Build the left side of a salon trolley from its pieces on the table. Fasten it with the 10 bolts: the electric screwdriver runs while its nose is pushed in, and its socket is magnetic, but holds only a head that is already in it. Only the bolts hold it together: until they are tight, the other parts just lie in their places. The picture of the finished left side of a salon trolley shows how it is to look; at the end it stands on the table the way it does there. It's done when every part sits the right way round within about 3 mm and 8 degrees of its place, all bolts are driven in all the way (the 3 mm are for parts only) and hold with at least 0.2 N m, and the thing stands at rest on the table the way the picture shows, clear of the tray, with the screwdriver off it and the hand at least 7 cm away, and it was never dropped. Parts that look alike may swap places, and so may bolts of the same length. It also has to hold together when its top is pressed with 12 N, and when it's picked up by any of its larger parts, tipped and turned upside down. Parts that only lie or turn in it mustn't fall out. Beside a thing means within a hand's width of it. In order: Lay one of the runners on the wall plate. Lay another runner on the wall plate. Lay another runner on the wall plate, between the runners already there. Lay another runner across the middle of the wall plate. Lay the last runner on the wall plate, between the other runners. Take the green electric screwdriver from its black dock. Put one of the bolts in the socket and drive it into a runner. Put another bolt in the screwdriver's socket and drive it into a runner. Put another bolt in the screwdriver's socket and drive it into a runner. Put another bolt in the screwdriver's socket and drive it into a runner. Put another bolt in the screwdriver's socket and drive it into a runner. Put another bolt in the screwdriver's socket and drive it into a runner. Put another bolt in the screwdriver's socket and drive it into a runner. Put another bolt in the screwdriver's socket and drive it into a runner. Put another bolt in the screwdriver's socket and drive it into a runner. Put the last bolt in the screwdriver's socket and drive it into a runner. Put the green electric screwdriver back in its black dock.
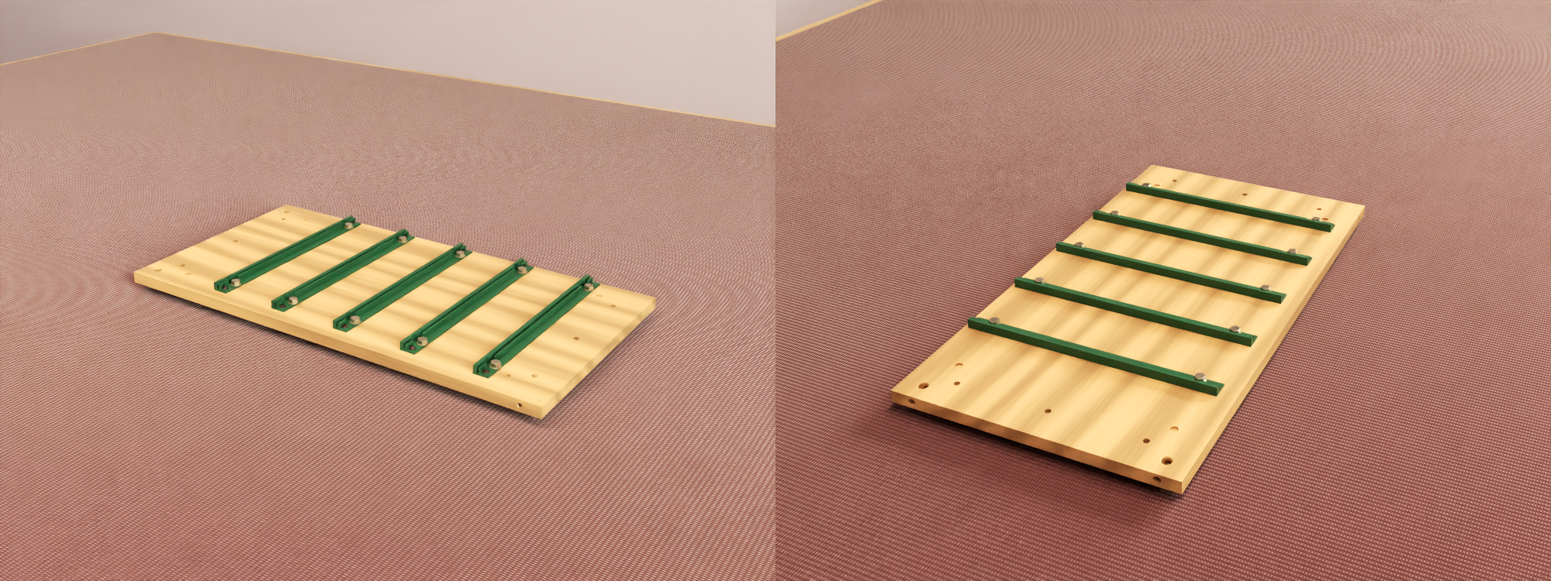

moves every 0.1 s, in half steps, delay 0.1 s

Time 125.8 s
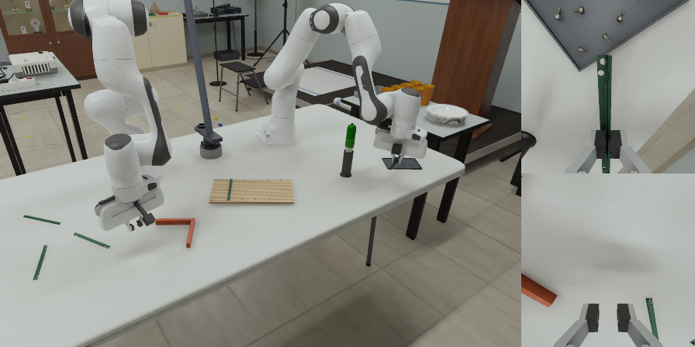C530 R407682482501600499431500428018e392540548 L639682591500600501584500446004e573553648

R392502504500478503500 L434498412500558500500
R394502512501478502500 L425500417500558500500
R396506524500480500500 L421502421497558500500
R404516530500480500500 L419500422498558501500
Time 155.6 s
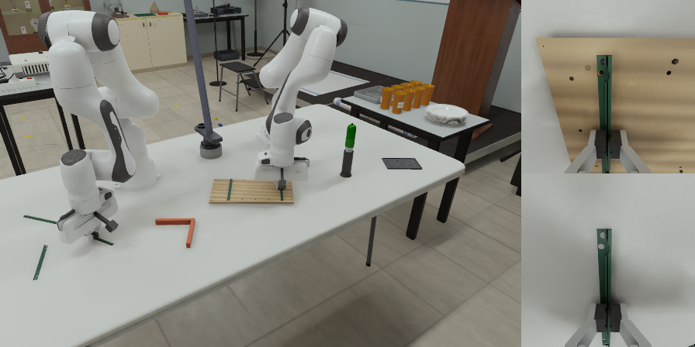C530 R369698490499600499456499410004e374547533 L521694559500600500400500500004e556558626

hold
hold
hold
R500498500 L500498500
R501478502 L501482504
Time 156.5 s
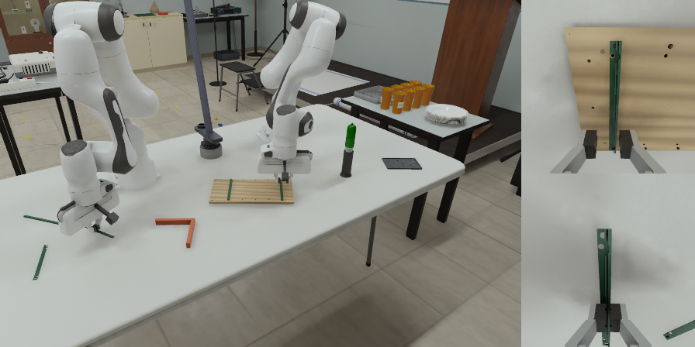C530 R373689490500600499452499412004e376542542 L525687562500600499400500500022e555553632

R600476485501522502500 L558476537
R609490482500522500500 L549488532
R612494485499520498500 L537492524
R612498495502520499500 L522496516
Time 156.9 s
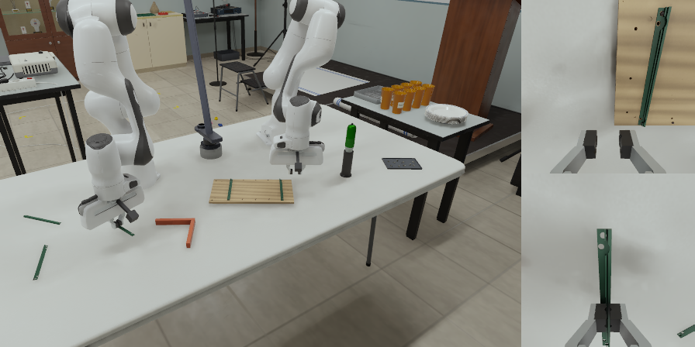C530 R391684487499600499440499420004e383539548 L535682568500600499400500500022e555546642

R610500502502520499500
R610500511499522498500
R605498518499522498500
R603498527499520498500
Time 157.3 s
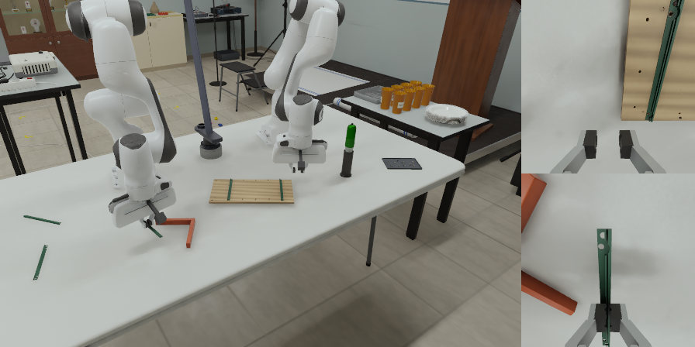C530 R417684488500600499426499432004e390540547 L538682570500600499400500500022e555546644

R599502538502520499500
R597504545500520500500
R594502548500522500500
R594502554500522500500
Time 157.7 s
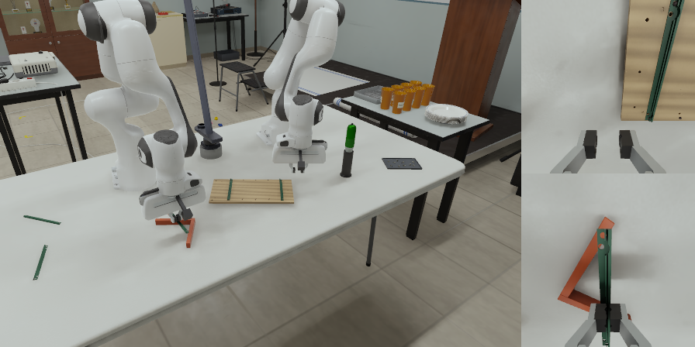C530 R438684496500600499416499445004e398541549 L538682570500600500400500500022e555546644

R591500559500522497500
R584500570500520497500
R579500579500520500500
R573498585500520500500
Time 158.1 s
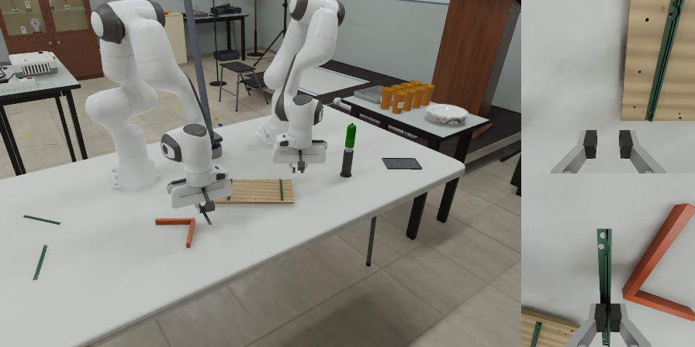C530 R456684509500600499408500460004e405542552 L538682570500600500400500500022e555546644

R570496585500520500500
R566494588502522499500
R560494594502522499500
R550496597502522499500
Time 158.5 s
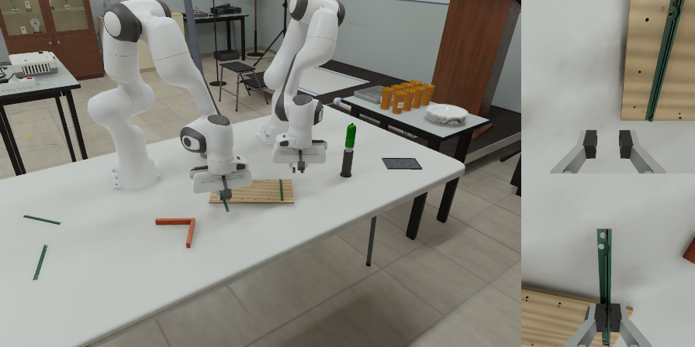C530 R471683528500600500403500475004e410542558 L538682570500600500400500500022e555546644

R543500598500520500500
R535504599500520500500
R530508599500520500500
R530520580502518499500
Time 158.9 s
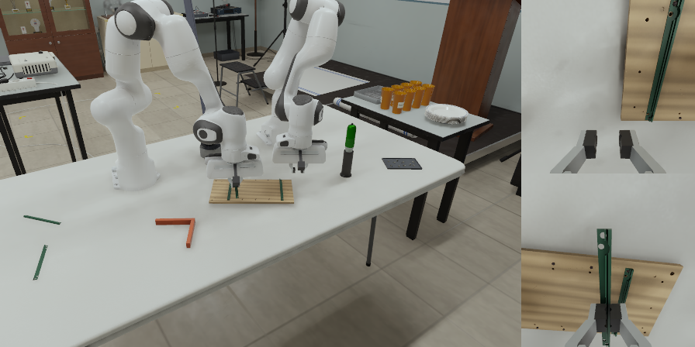C530 R480684548500600499400500491004e413542565 L538682570500600500400500500022e555546644

R528534557502514499500
R519542531502508499500
R509538513
R503526503
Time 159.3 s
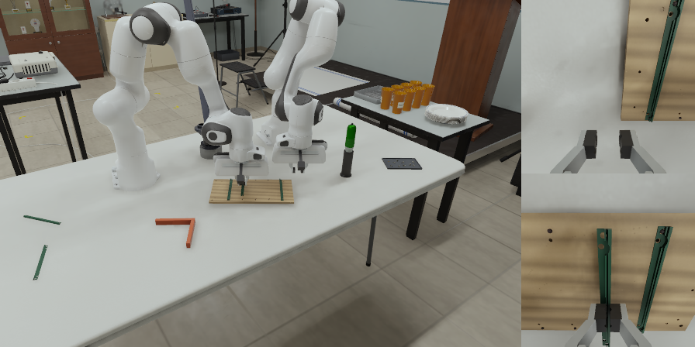C530 R485690559500600500400500500004e421546568 L538682570500600500400500500022e555546644

R502510499500500500500
hold
hold
hold
hold
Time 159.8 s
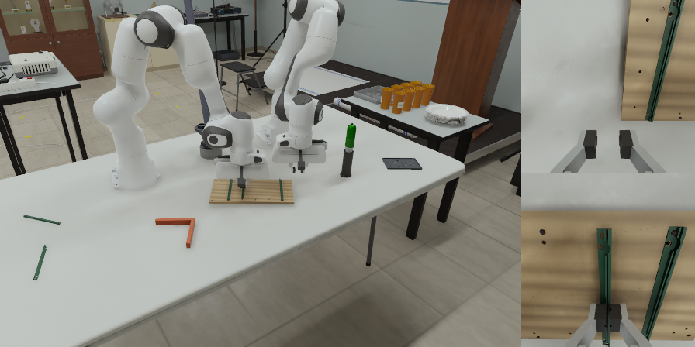C530 R485693559501600500400501500004e424548568 L538682570500600500400500500022e555546644

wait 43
R497502500
hold
R494502500
R497502500
R500504500
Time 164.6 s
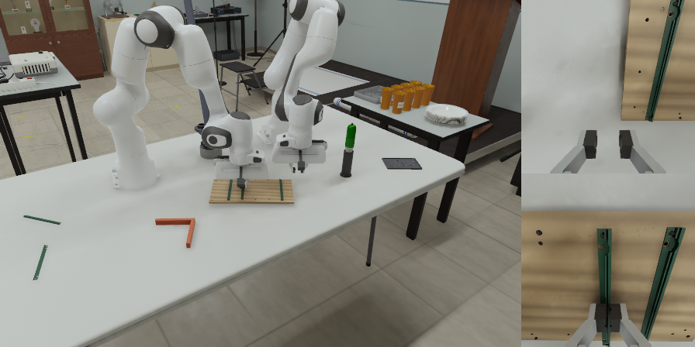C530 R484693559501600500400501500004e424548568 L538682570500600500400500500022e555546644

R500506500
R500508500
R500506500
R500504500
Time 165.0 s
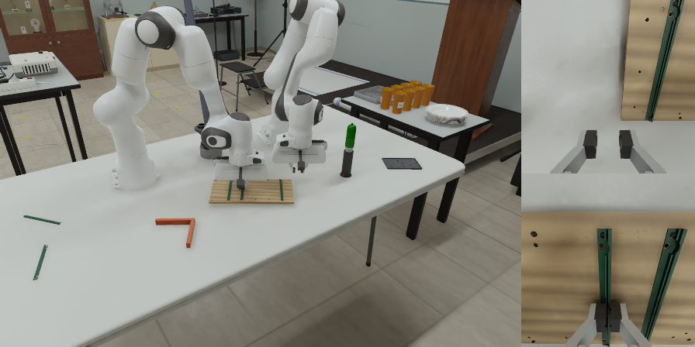C530 R484694559501600500400501500004e425549567 L538682570500600500400500500022e555546644

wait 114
R500500500
R500500500500500500518
hold
hold
hold
hold
hold
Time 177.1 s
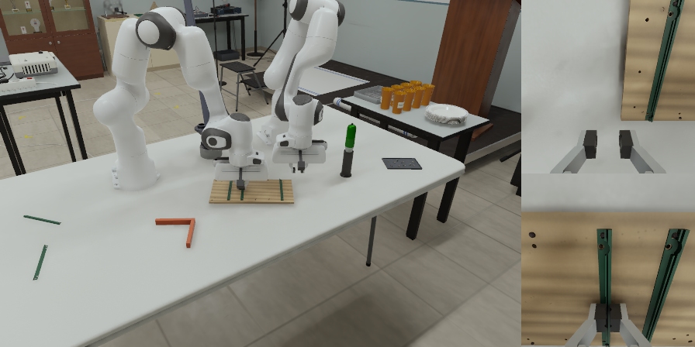C530 R484694559501600500400501500004e425549567 L538682570500600500400500500022e555546644

hold
hold
R500494500
R499474498
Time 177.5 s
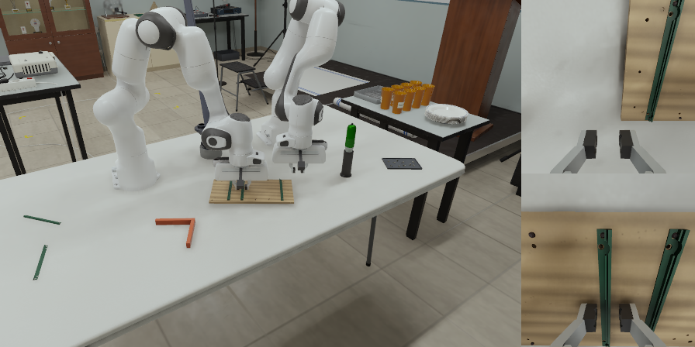C530 R484694559501600500400501500022e425549567 L538682570500600500400500500022e555546644

R495452491
R481444469500498500500
R463450442500496500496
R456468416500496500500
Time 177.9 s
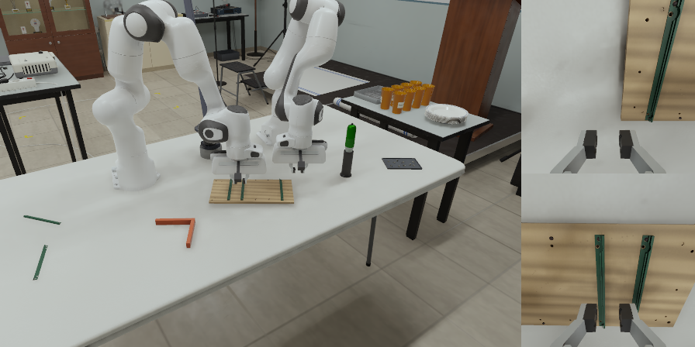C530 R481685555501600500400501499022e417544568 L538682570500600500400500500022e555546644

R457484402501496502500
R455498396501496502500
R451502397500496500500 L500500500
R446502401498496501500
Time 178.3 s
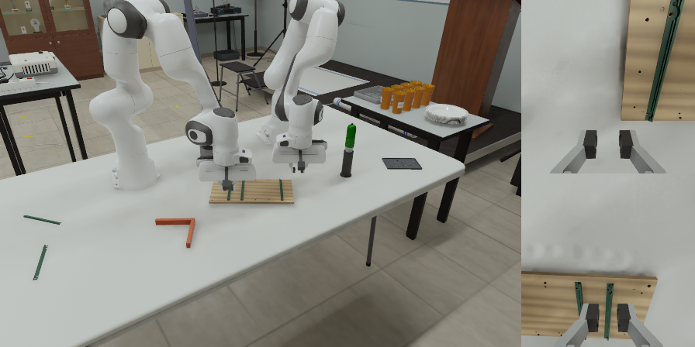C530 R472682535501600500400501495018e410541564 L538682570500600500400500500022e555546644

R444498405498496501500
R441496411
R435498413500498500500
R431502414500496500500
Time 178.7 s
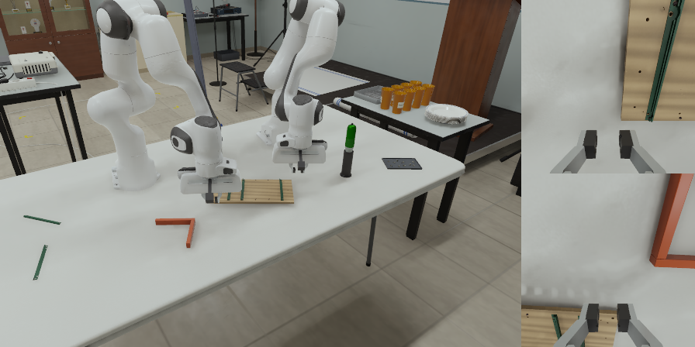C530 R460682515501600500400501492018e406541558 L538682570500600499400500500022e555546644

R428504414498496501500
R422502422498496501500
R417500426500496500500
R416500427500496500500
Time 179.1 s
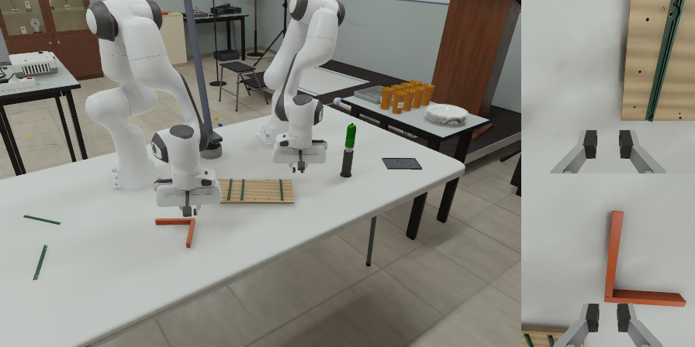C530 R444682498500600500401500488018e402541552 L538682570500600499400500500022e555546644

R417502429498496501500
R417500434498496501500
R412498438
R409498444500498500500
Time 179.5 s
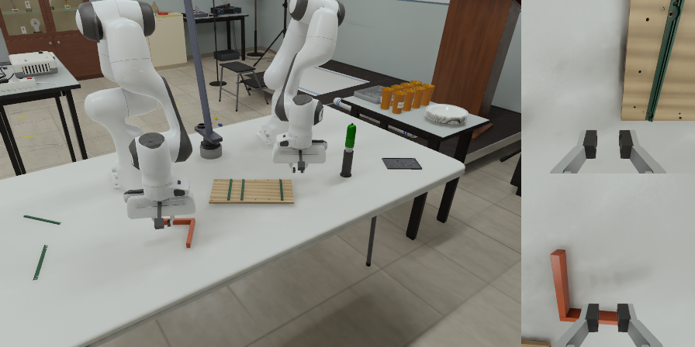C530 R426682484500600500401500485018e397541547 L538682570500600499400500500022e555546644

R403500449500496500500
R400500454498496501500
R399498460498496501500
R399496463498496501500
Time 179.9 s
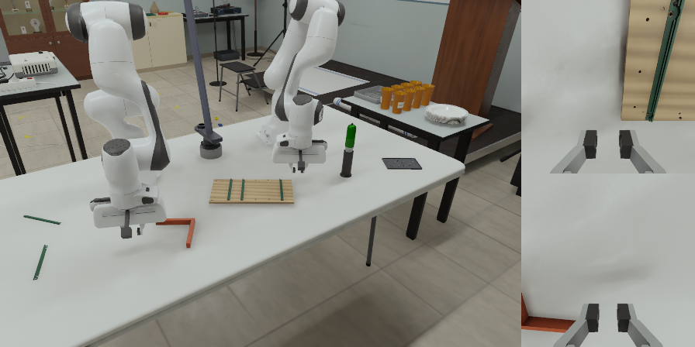C530 R405682473500600500402500482018e391542543 L538682570500600499400500500022e555546644

R395496464500496500500
R390500471500496500500
R385502478
R389500485498498501500
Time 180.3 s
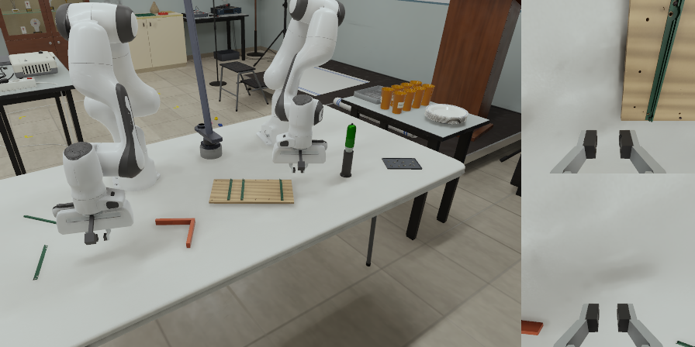C530 R383681467500600500402500478018e385543540 L538682570500600499400500500022e555546644

R393496487498496501500
R393494487500496500500
R389498491500496500500
R388506496500496500500
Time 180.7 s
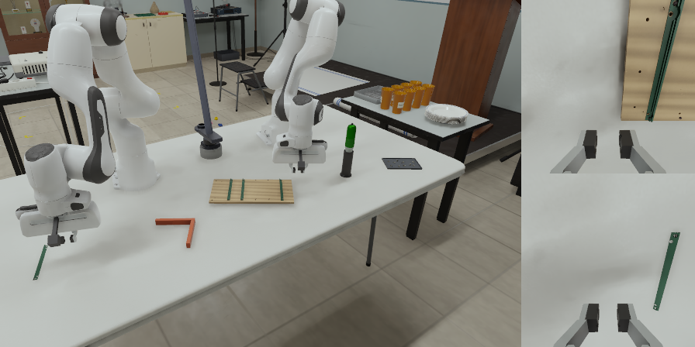C530 R360681464500600500403500475018e378544538 L538682570500600499400500500022e555546644

R397518500500496500500
R421536491
R451550487498498501500
R481554490
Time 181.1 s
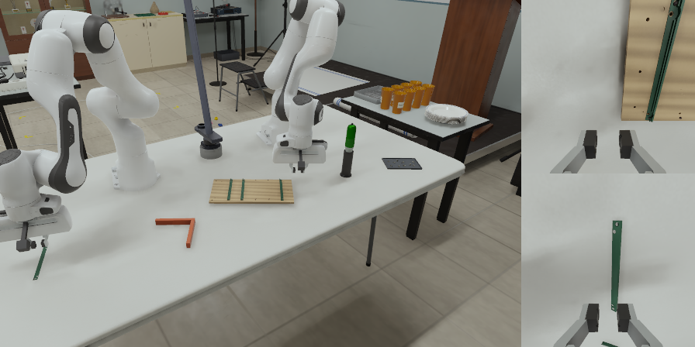C530 R342684463501600500404500473018e371547533 L538682570500600499400500500022e555546644

R495546497
R503526497
hold
R500500500
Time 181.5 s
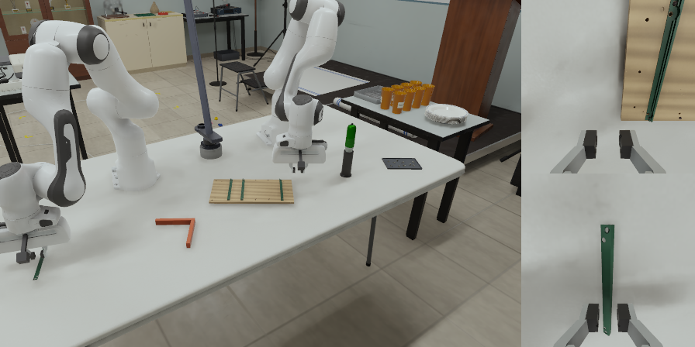C530 R339694462500600499404500472018e369553526 L538682570500600500400500500022e555546644

hold
hold
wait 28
R502500499
R510504502
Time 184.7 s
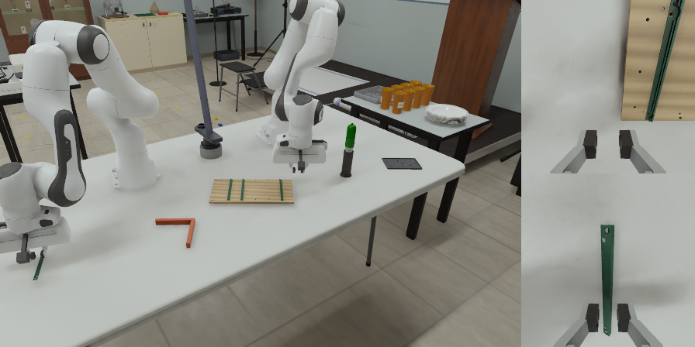C530 R339694462500600499404500472018e369553526 L538682570500600500400500500022e555546644

R518510506
R518514506501502502500
R514512504
R507508502500500500500
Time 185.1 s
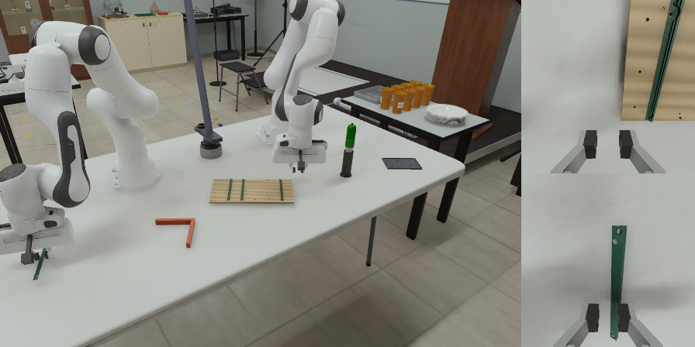C530 R342695463499600499404499473018e370554525 L538682570500600500400500500022e555546644

R501506502
R499506498
R499504498
R493504498
